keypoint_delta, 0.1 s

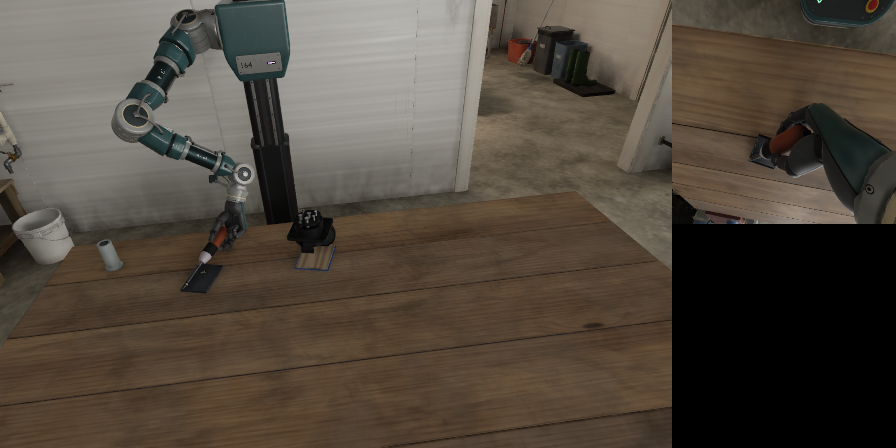R -407 711 994, -42 29 -86, 13 96 26, 26, tips 16 26 124, 24 67 125, 7 67 126, -10 43 56, -22 42 51. Base. Camera 761, -3 56 83, 100 6 0

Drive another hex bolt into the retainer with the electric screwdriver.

R500499500502515504498487496t503531488i498483494m499485494r500499500l501499500 B500500500
